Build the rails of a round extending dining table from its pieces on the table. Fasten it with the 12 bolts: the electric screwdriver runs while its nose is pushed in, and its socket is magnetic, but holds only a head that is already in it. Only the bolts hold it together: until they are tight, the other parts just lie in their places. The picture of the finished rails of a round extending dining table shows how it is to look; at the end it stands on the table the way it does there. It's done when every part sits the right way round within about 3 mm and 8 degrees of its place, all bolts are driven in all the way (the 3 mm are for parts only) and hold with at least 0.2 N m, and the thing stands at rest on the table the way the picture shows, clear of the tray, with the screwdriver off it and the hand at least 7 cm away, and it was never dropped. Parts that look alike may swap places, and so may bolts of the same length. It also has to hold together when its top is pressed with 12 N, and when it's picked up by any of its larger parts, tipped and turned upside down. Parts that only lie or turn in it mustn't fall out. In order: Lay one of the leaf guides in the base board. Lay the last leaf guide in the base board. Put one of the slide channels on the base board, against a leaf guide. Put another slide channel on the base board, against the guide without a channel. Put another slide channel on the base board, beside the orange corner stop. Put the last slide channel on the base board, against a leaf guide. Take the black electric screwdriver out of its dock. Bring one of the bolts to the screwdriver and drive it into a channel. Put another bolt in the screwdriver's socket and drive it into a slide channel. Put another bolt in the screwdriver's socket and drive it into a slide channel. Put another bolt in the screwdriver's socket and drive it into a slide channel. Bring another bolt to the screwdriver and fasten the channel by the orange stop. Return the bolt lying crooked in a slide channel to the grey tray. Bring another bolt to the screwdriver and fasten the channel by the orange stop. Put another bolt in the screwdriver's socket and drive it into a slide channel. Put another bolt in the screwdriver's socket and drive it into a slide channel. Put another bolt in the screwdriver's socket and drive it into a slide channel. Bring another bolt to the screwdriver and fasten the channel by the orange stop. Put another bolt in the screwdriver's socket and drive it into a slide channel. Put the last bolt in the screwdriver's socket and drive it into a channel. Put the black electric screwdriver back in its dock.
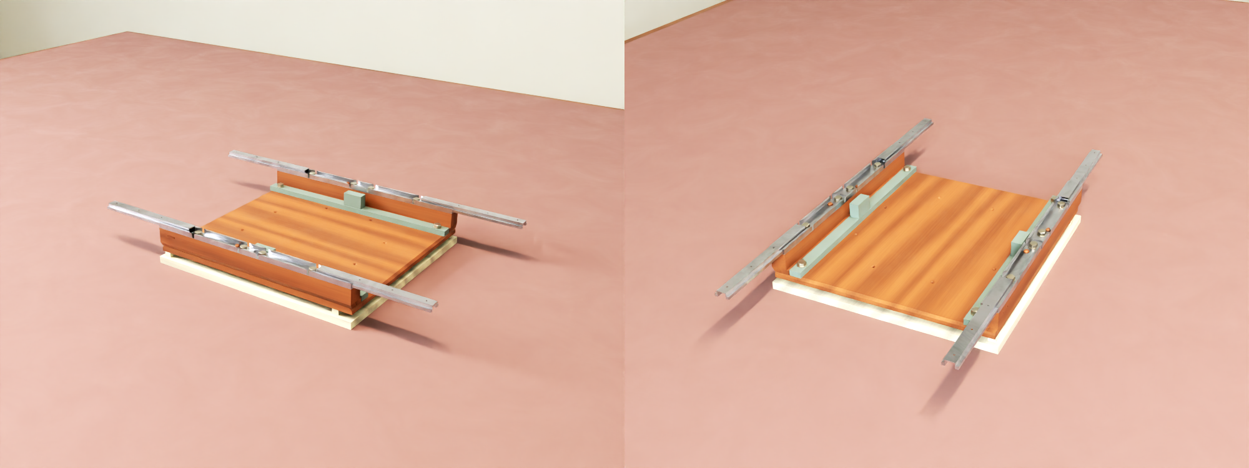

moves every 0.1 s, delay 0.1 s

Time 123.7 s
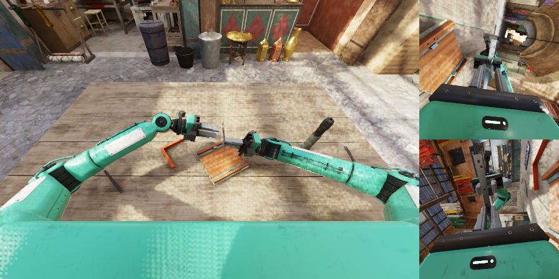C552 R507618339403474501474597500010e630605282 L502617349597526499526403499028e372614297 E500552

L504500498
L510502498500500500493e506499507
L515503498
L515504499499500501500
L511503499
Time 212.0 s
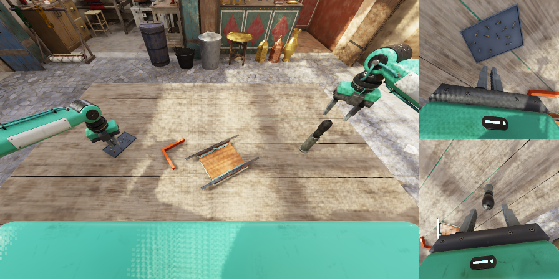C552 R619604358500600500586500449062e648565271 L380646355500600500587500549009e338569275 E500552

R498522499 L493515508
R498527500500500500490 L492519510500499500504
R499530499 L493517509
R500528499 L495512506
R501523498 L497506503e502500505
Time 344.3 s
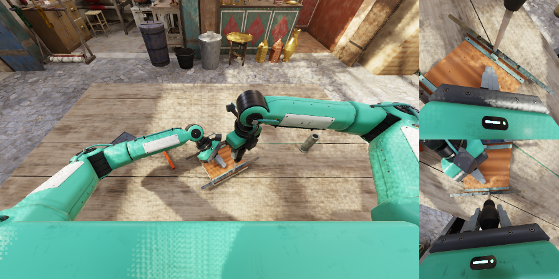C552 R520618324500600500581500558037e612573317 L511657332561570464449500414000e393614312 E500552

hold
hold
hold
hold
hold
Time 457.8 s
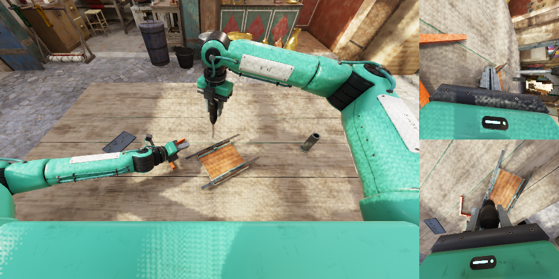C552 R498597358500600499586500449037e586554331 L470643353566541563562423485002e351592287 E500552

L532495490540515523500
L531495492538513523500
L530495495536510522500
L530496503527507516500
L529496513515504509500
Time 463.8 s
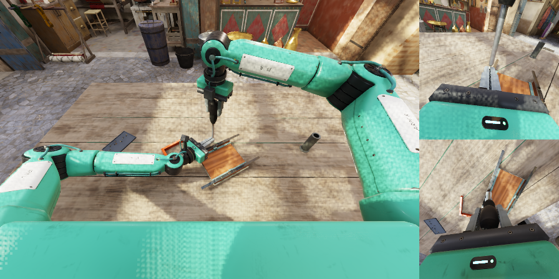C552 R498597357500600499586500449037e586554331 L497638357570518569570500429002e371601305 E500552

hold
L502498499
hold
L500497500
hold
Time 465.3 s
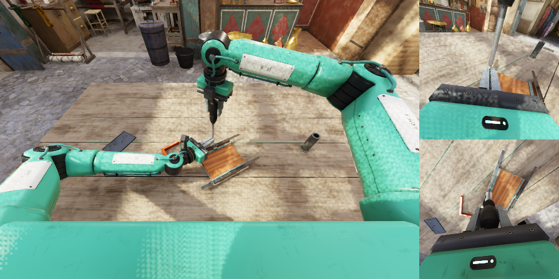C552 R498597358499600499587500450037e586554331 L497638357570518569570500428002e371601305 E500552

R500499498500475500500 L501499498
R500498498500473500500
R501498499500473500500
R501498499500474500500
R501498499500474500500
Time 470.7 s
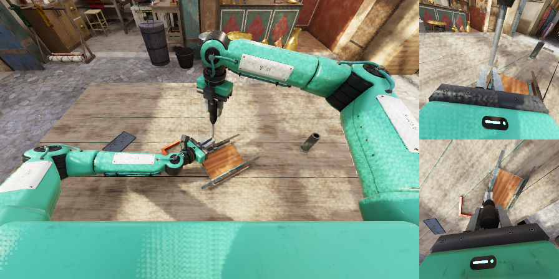C552 R498597357500600499586499449037e586555331 L497638356570518569570499428011e371601305 E500552

L480503486490500511500
R500503499 L483509490484500517493
R501512500e501504500 L486514495479500522500e509435535
R501521500 L488516497478501523494
R501527499 L488516499480500521500
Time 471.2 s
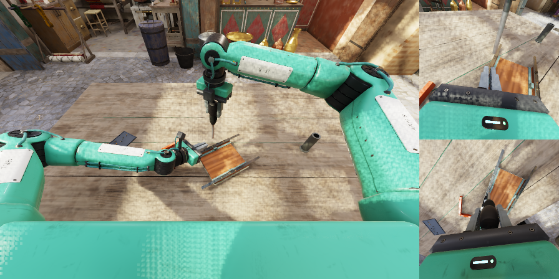C552 R498599357500600499586499449037e586555331 L489641351564546562570500429004e367583311 E500552

R501527498 L490517498485500515500
R500520498 L495517498492500508500
R500512498 L499516498
R500505499 L500512499
R501501500 L501507499
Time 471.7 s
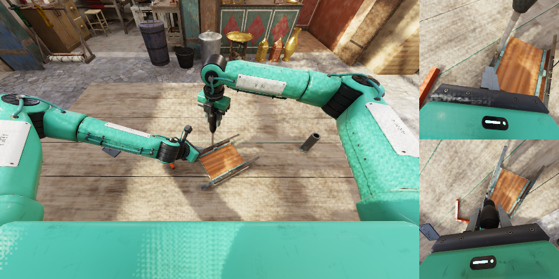C552 R497611357500600499586499449037e586561331 L484650350551571549570500428000e375567320 E500552

R501500500
hold
hold
hold
hold
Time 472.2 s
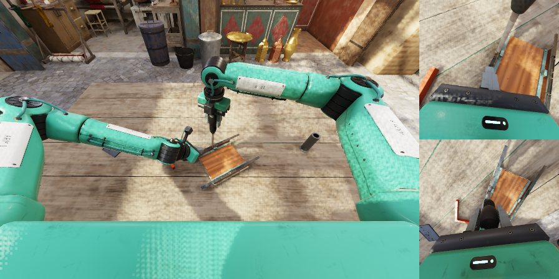C552 R497612358500600499586499449037e586562331 L485650351552570550570500428000e375568320 E500552

hold
hold
hold
hold
hold
hold
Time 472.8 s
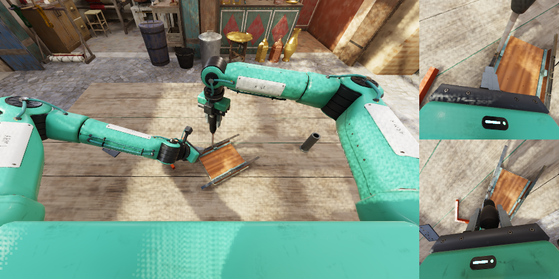C552 R497612358500600499586499449037e586562331 L485650351552570550570500428000e375568320 E500552

hold
hold
hold
hold
hold
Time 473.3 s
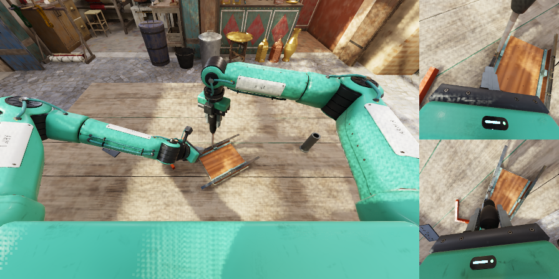C552 R497612358500600499586499449037e586562331 L485650351552570550570500428000e375568320 E500552

hold
hold
hold
hold
hold
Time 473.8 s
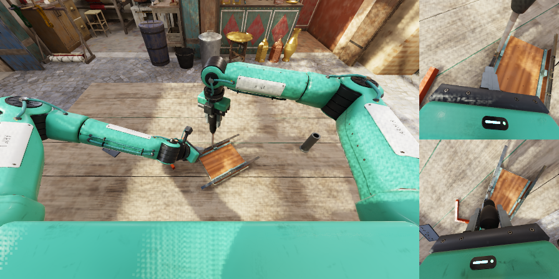C552 R497612358500600499586499449037e586562331 L485650351552570550570500428000e375568320 E500552

hold
hold
hold
hold
hold
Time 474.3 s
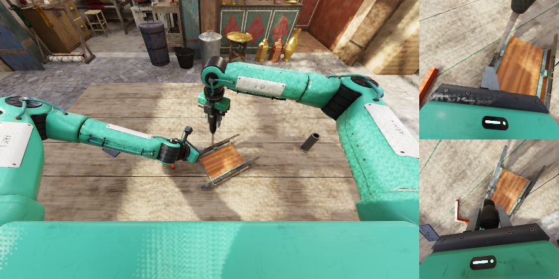C552 R497612358500600499586499449037e586562331 L485650351552570550570500428000e375568320 E500552

hold
hold
hold
hold
hold
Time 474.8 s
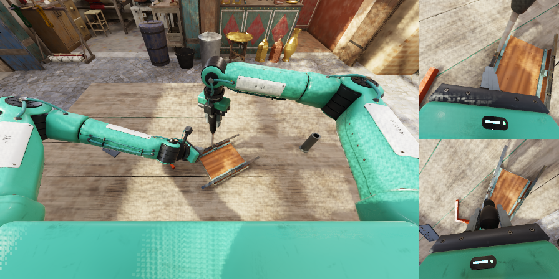C552 R497612358500600499586499449037e586562331 L485650351552570550570500428000e375568320 E500552

hold
hold
hold
hold
hold
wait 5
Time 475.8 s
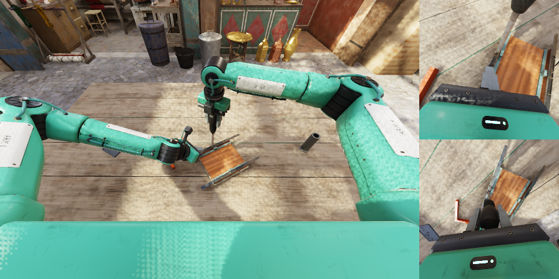C552 R497612358500600499586499449037e586562331 L485650351552570550570500428000e375568320 E500552

hold
hold
R500501499
R500503499501500500500
hold
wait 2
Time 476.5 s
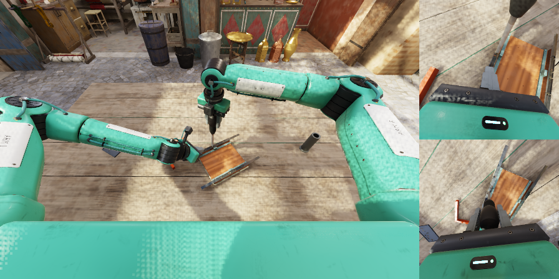C552 R497613357500600500586500449037e586562331 L485650351552570550570500428000e375568320 E500552

R500500499
R500501499
hold
R502500499
hold
R502500500
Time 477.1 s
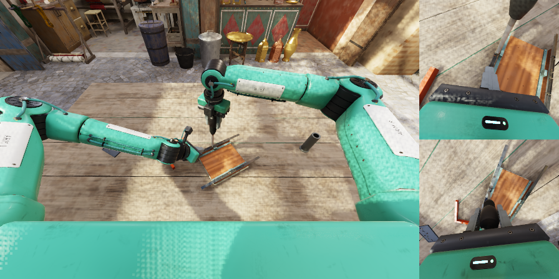C552 R498614357500600500586500449037e587563331 L485650351552570550570500428000e375568320 E500552

R500500501
R500500501
R499500500
R499500499
R499501499
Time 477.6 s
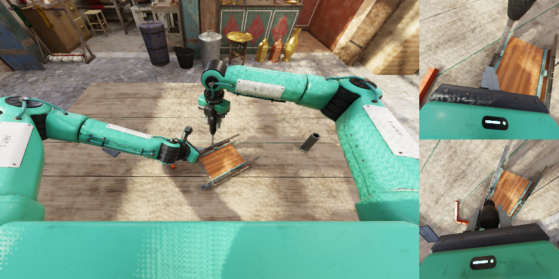C552 R497615358500600500586500449037e586563331 L485650351552570550570500428000e375568320 E500552

R500500498
R500500497
R501500497
R502501498
R503501499
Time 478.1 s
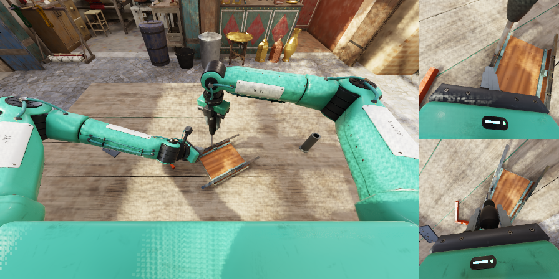C552 R497615357500600501586501449037e587563331 L485650351552570550570500428000e375568320 E500552

hold
hold
R501501500
hold
hold
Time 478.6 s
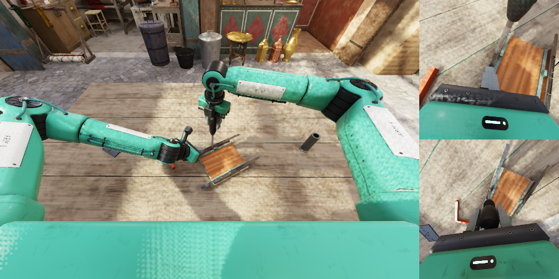C552 R497615358499600500586501449037e587564331 L485650351552570550570500428000e375568320 E500552

hold
hold
Re497515500
hold
hold
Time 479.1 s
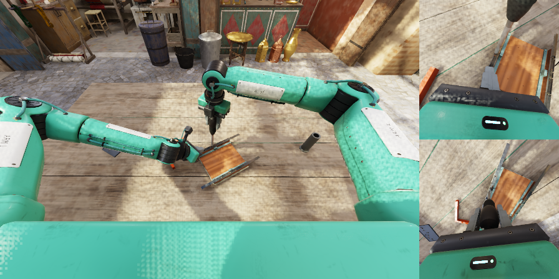C552 R497615358499600500586501449037e587565331 L485650351552570550570500428000e375568320 E500552

hold
hold
hold
R502500500
hold
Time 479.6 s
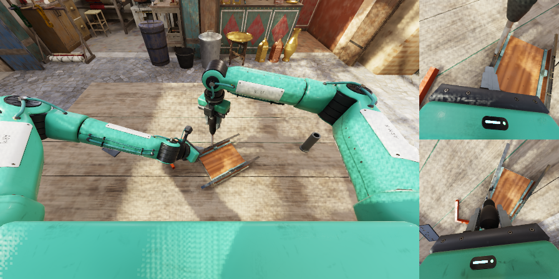C552 R497614358499600500586501449037e587567331 L485649351552570550570500428000e375568320 E500552

hold
hold
hold
hold
R502500500
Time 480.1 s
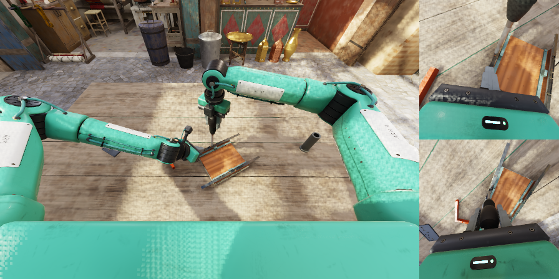C552 R497614357498600500586501449037e587567331 L485649351552570550570500428000e375568320 E500552

hold
hold
hold
hold
hold
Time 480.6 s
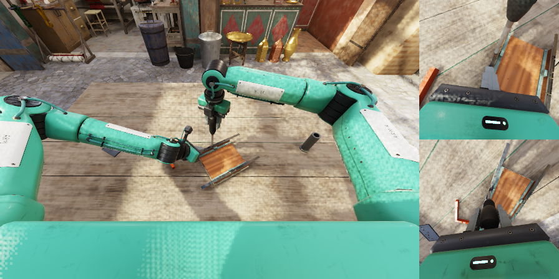C552 R497614357499600500586501449037e587567331 L485649351552570550570500428000e375568320 E500552

hold
hold
hold
hold
hold
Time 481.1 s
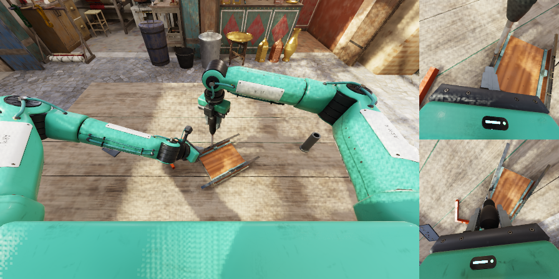C552 R497615358499600500586501449037e587567331 L485649351552570550570500428000e375568320 E500552

hold
hold
hold
hold
hold
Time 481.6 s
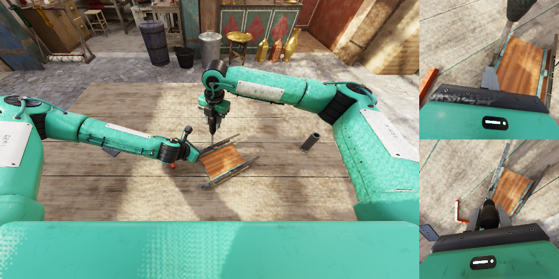C552 R497614358499600500586501449037e587567331 L485649351552570550570500428000e375568320 E500552

hold
hold
hold
hold
hold
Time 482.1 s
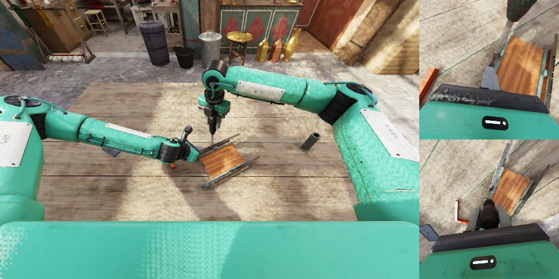C552 R497614358499600500586501449037e587567331 L485649351552570550570500428000e375568320 E500552

hold
hold
hold
hold
hold
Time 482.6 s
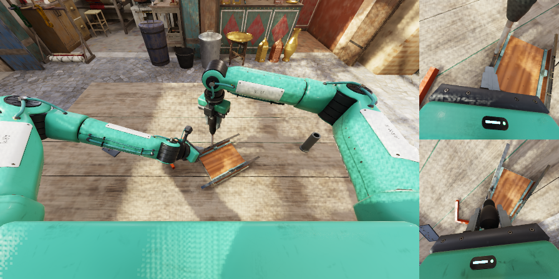C552 R497615358499600500586501449037e587567331 L485649351552570550570500428000e375568320 E500552

hold
hold
R502500499
R502500499499500498500
hold
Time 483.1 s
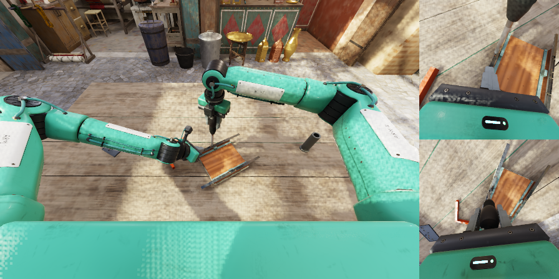C552 R497615358499600500586501449037e587567331 L485649351552570550570500428000e375568320 E500552

R501501500499500497500
R501501499
R502500498
hold
R503501498 L500506499
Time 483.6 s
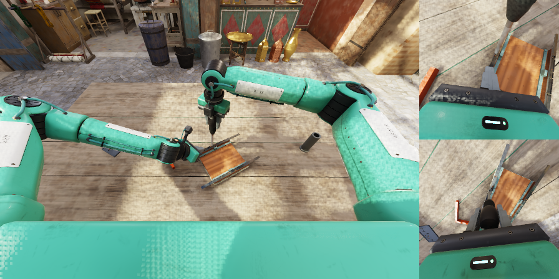C552 R497614358499600500586501449037e586567331 L485649351552570550570500428000e375568320 E500552

R504501498
R504501499
hold
R503501500
R502501500
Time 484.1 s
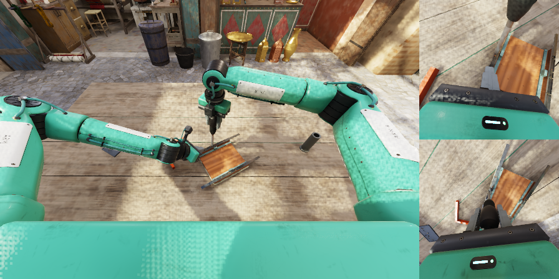C552 R498615358499600501586501449037e587567331 L485649351552570550570500428000e375568320 E500552

R501501500
R500500499
hold
R501501497
R502501497
